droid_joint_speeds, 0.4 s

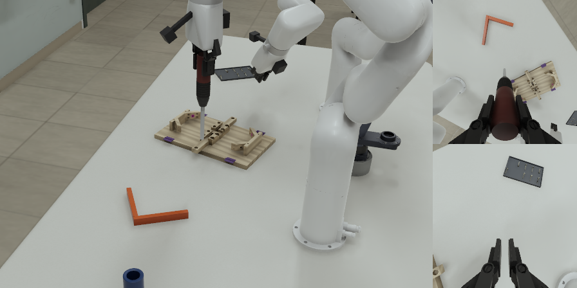R joints 39 -34 -2 169 -43 54 106, 314 -269 124, 31 -43 -84, -68 -73 12, 11. L joints 2 -27 14 122 7 84 58, 384 209 347, 0 -1 -100, 69 -72 1, 34. Camera 65 1464 896, 19 -84 -51, -97 -24 4

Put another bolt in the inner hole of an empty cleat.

[-0.68, 0.28, -0.25, -0.01, -0.94, -0.35, 0.27, 0.87, -0.13, -0.28, -0.36, 0.25, -0.15, 0.05, -0.44, 1.00]
